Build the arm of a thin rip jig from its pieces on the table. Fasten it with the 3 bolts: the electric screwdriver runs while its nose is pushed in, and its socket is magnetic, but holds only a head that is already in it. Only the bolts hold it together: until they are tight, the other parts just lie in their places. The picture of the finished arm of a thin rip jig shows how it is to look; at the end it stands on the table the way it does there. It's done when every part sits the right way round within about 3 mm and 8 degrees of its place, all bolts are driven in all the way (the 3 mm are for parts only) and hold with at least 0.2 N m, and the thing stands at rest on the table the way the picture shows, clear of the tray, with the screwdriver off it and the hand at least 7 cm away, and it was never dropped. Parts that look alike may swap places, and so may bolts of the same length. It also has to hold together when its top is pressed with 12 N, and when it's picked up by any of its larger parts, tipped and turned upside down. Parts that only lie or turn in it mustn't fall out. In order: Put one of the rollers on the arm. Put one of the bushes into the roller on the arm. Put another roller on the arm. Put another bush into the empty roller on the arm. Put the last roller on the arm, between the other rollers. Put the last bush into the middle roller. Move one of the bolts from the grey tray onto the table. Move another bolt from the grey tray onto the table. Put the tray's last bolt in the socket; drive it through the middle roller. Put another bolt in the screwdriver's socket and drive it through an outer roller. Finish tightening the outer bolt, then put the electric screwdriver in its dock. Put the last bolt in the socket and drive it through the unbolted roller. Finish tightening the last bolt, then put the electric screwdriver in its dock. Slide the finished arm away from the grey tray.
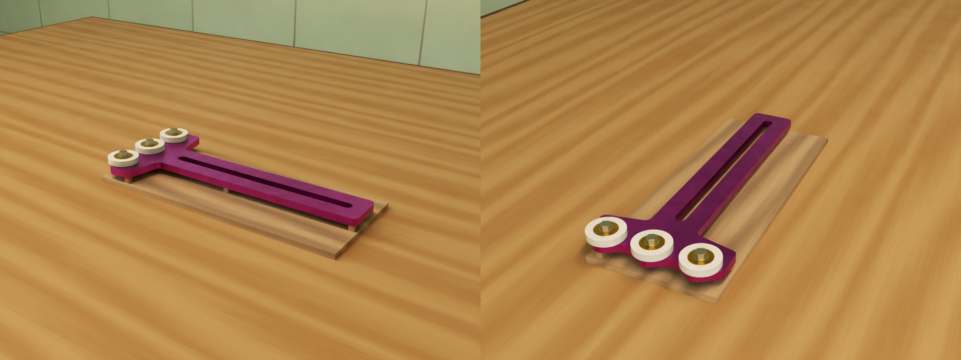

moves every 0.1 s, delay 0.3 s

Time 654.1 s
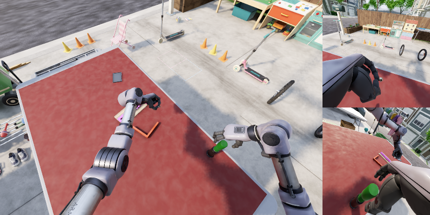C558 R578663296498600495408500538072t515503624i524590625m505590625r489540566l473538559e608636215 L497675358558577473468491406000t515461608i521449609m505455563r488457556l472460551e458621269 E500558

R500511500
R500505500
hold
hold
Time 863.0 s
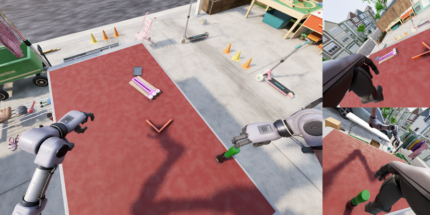C558 R592645290497600496400497503072t515503624i524590626m505590625r489540566l473538559e629615217 L410651318500597526466524409029t515481620i523421624m505454596r489462582l474465568e392639208 E500558

Lm500486499r498483498l494471494
Lm500492499r499492499
Ll499497498
hold
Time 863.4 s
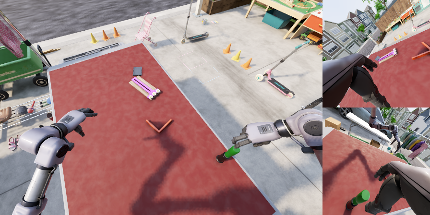C558 R592645290497600496400497503072t515503624i524590626m505590625r489540566l473538559e629615217 L410651318500597526466524409096t515511623i526396625m505400626r485401623l462404606e392639208 E500558

hold
Ll500501501
L499501500t500492501i500504500m500504500r500503500
R500500501500502500500 L497504501t500489501i499507500m500507500r501507500l501505503
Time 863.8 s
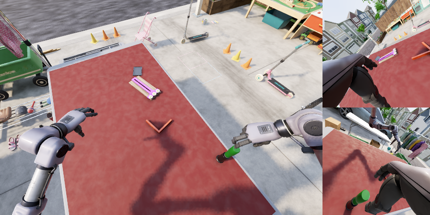C558 R592645290497600496400497503072t515503624i524590626m505590625r489540566l473538559e629615217 L410651318500597526466525409096t515512623i526396625m505394625r484394622l460399603e392639208 E500558

R499501503501504500500 L494508502499499500500t500487501i499509500m500510500r501510500l501507503
R499501505502506501500 L491512503498498500500t499494500i499508499m500511500r501510500l502508504
R500501507502508501500 L487517504497498500500t499494500i500503499m500511500r501510500l502508503
R500502508502511501500 L484521505496498499500i500504500m500505500r500504500
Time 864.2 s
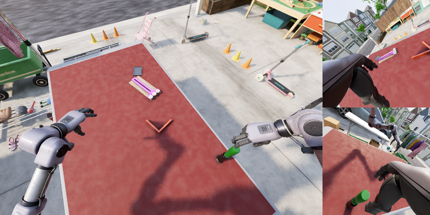C558 R592645291497600496400497505072t515503624i524590626m505590625r489540566l473538559e629615217 L409652318500597526466524409087t516503624i525403626m505399625r484399622l461401605e392638208 E500558

R499503510503514501500 L480526506495497499500t500496500i500501500m500500501r500504500
R499503512504515501500 L477530507495496500500t501492500i500505500m500501500
R499503514504517502500 L475533507495496500500t501487500i500506500m500503500
R499503514504518502500 L473535507494496500500t501486500i499508501m500505500
